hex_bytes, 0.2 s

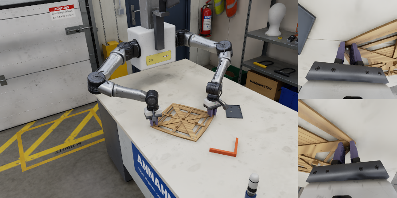R -25 871 1199, 0 100 0, -97 0 -25, 17. L 336 870 1267, 1 100 0, -92 1 -38, 17. Base. Camera 896, -3 51 86, 100 6 0

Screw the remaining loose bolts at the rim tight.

7FD7FD7FE8017FE297D2B7F47FA8087E97ED27AD1A800800800
